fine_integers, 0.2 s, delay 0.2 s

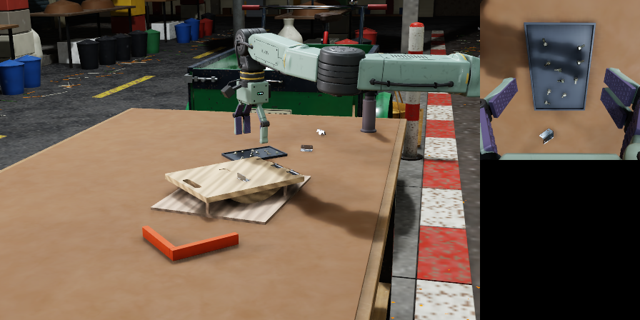R 823 -124 55, 0 0 -100, 68 -73 0, 106. Base. Camera 386 1511 483, 27 -92 -28, -96 -27 -2
82342,-12426,5486,29214,11526,65,10593,0,0,0

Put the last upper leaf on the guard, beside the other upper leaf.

82428,-12246,7386,29231,11519,53,10592,0,-4,-1
